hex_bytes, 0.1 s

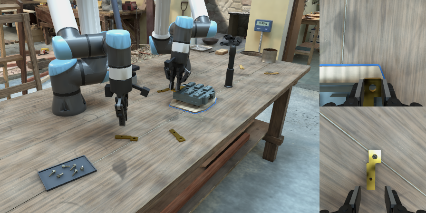R -128 430 835, 0 100 -1, -4 -1 -100, 34. L 72 417 1129, -13 98 -16, -81 -1 59, 23. Camera 520, 0 42 91, 100 -1 0

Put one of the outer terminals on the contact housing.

8008008008008008009AC80680580C800800800DBB
